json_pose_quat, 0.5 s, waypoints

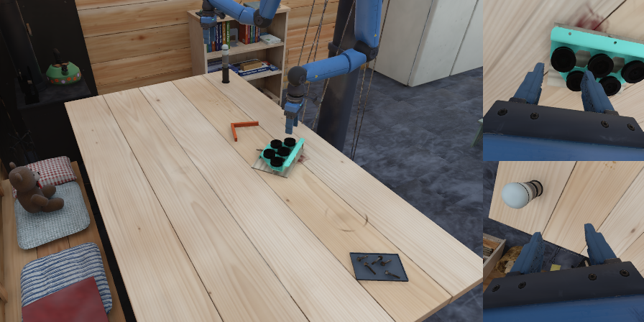R 324 -564 252, 5 9 -99, 78 62 10, 62. L 313 202 115, 0 0 -100, 81 58 0, 58. Base. Camera 1119 1223 891, -39 -70 -60, -88 48 1
{"right": {"position": [0.324, -0.564, 0.252], "rotation": [0.004, 0.432, 0.900, 0.051], "gripper": 0.062}, "left": {"position": [0.313, 0.202, 0.115], "rotation": [0.002, 0.458, 0.889, -0.001], "gripper": 0.058}, "base": [0.000, 0.000, 0.000]}

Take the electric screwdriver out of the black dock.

{"right": {"position": [0.238, -0.552, 0.233], "rotation": [0.003, 0.459, 0.888, 0.001]}}
